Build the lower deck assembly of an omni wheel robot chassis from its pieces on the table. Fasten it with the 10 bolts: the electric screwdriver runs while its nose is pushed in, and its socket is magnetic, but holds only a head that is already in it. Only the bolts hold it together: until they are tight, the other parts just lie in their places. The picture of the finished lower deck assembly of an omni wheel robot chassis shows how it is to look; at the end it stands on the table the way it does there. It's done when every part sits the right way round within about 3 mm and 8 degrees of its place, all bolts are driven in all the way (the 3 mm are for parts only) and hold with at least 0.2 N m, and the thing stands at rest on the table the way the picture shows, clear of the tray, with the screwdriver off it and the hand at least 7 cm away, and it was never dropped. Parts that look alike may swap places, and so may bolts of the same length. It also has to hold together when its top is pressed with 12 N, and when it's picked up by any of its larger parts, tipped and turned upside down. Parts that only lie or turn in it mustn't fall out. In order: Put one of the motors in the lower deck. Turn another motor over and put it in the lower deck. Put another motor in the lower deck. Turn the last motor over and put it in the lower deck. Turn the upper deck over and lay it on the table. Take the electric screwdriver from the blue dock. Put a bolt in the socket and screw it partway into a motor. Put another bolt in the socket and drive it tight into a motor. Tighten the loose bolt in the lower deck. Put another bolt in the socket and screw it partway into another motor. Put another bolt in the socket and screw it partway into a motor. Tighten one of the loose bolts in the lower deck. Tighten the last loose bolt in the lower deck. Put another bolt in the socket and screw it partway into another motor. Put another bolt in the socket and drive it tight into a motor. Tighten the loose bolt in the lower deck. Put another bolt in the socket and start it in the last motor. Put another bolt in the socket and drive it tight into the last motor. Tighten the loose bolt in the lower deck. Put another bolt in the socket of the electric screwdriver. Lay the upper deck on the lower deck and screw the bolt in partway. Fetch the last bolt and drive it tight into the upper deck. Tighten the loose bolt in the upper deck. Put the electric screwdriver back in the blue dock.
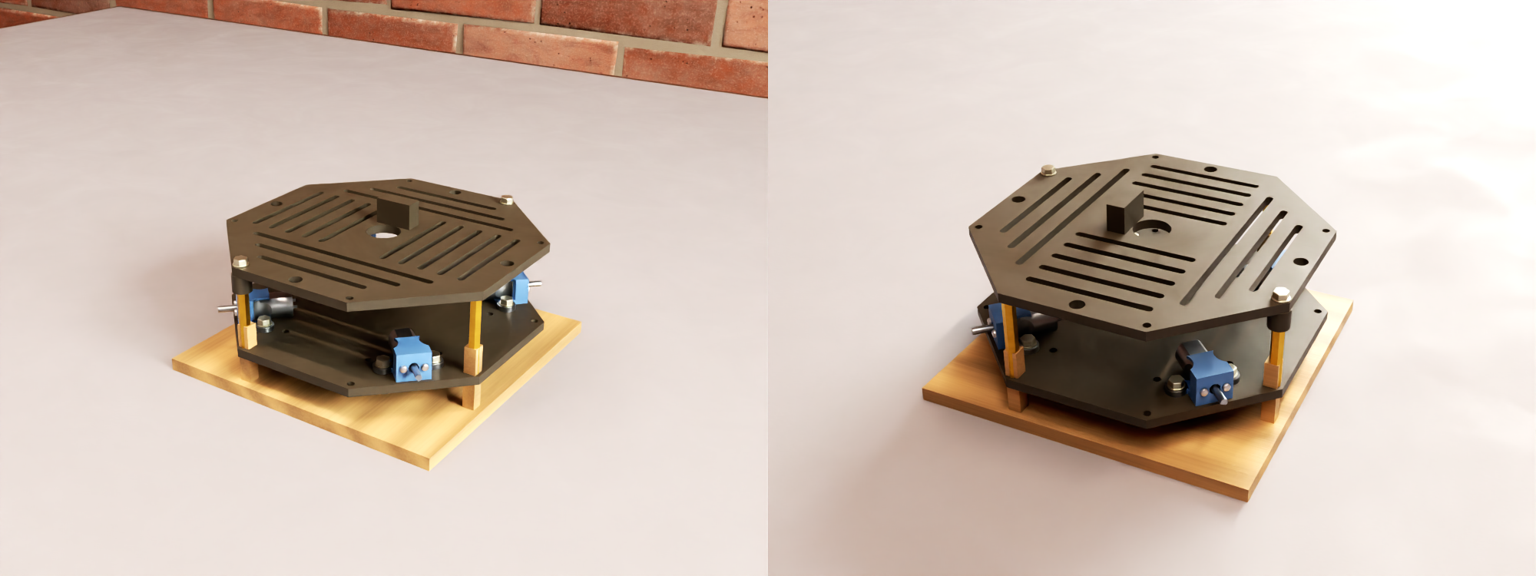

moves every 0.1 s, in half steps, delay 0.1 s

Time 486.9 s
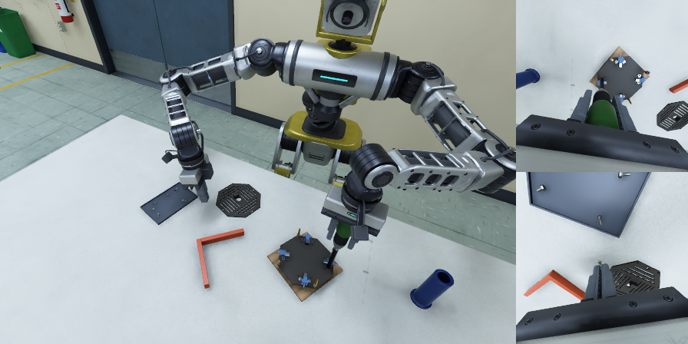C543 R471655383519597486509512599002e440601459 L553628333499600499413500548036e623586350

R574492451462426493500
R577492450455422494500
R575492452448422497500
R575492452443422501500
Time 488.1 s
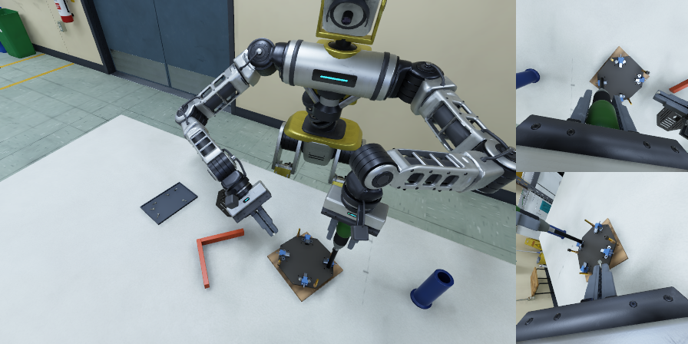C543 R521648350565559452424549457002e454621441 L553628333499600499413500548036e623586350

R568492452445470514500
R565496457451474512500
R550514467456480511500
R533532476462486510500
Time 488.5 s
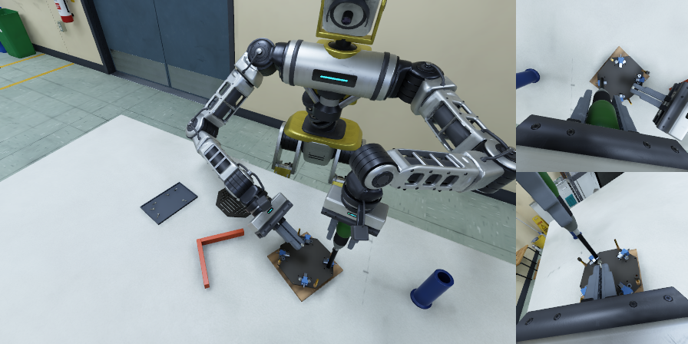C543 R537647340572544447435517426002e464627432 L553628333499600499413500548036e623586350

R516534489478492505500
R504524498492496502500
R499518502
R499516502
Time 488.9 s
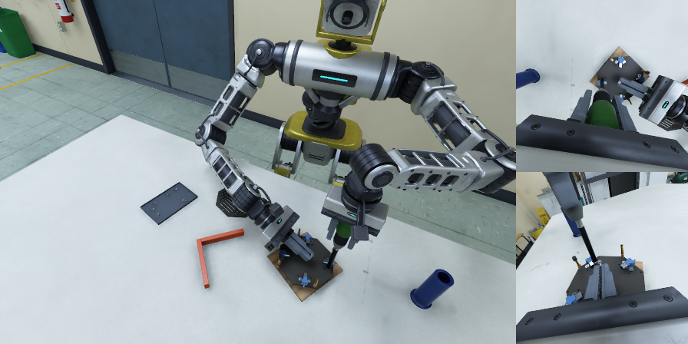C543 R541653336575538445441500419002e469631432 L553628333499600499413500548036e623586350

R500516500
R500516500
R500510500
hold
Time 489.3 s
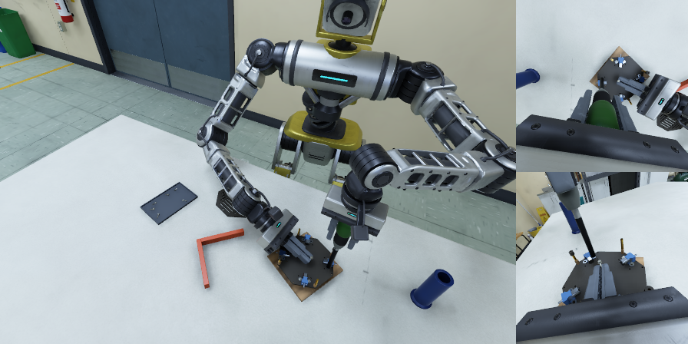C543 R541656336575537445441500419002e470632432 L553628333499600499413500548036e623586350

R499506502
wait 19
R499508502
R496512502 L500498500
R496514502 L499494497
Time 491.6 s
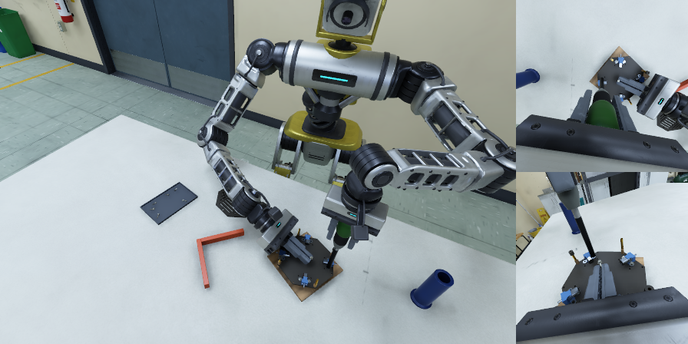C543 R541656336575537445441500420002e470632432 L553628333499600499413500548036e623586350

L499490497
L499480497
L501470498501500503500
L503466495505500508500
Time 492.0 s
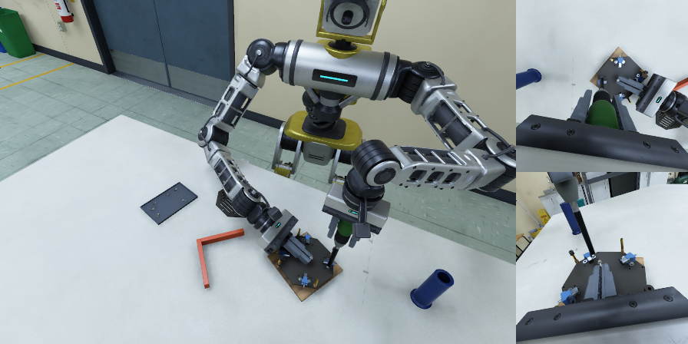C543 R541656336575536445441500419002e471633433 L553624333498600499413499548036e623584350

R497512501 L502466492511500513500
R499510502 L493472491515500518500
R499508502 L483486494515502521500
R499506502 L479498497515500518500
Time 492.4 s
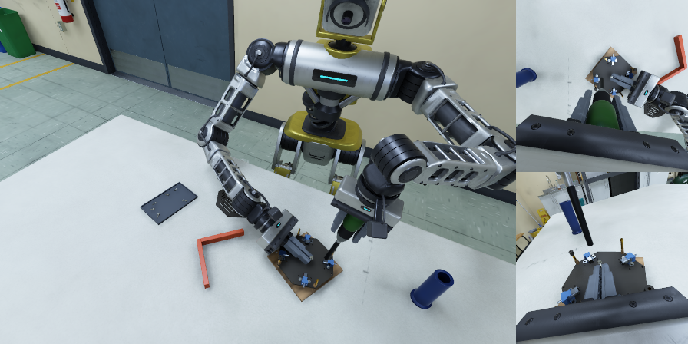C543 R541656336575536445441500420002e470633432 L552619331485599509414483548036e625584350

L480506498511500513500
L487506499507500509500
hold
hold
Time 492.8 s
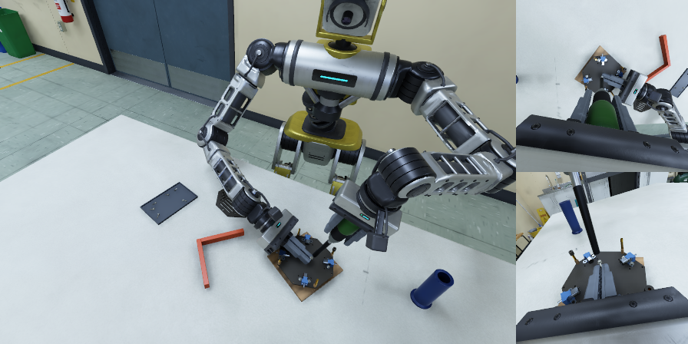C543 R541656336575537445441500420002e470632432 L549620331478597514415474547036e624586350

hold
hold
Re493492496
hold
